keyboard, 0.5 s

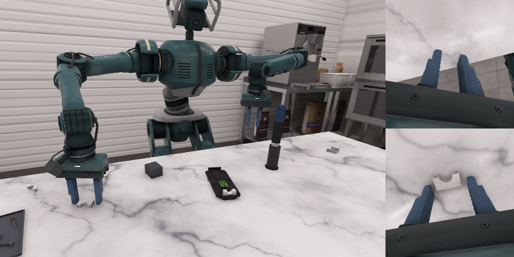R -262 359 487, 0 100 0, -100 0 -2, 50. L 252 242 846, 1 100 0, -99 1 11, 25. Base. Camera 373, 1 31 95, 100 -4 0

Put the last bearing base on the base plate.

R> x50
